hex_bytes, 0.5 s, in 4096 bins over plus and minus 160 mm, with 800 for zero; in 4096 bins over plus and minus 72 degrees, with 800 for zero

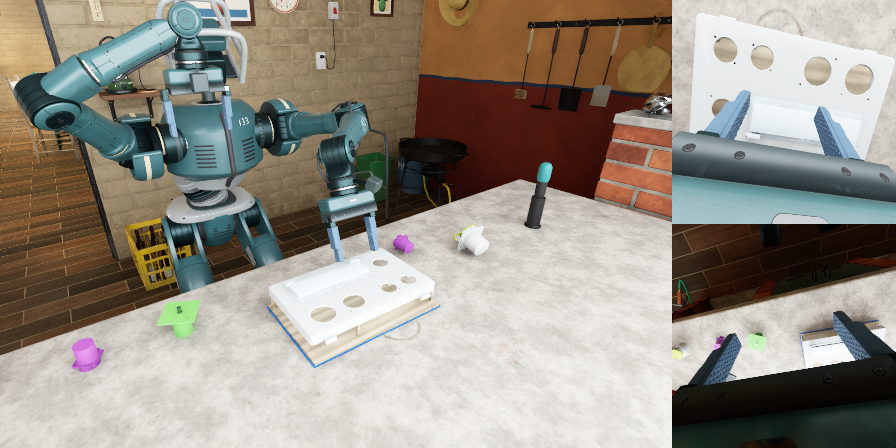R -297 171 857, 0 100 0, 82 0 57, 110. L 40 401 709, 19 93 -31, -86 0 -52, 77. Base. Camera 530, 0 43 90, 100 1 0

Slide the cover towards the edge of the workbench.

80080080080080080000090D8069AD7F88368085A7800800800
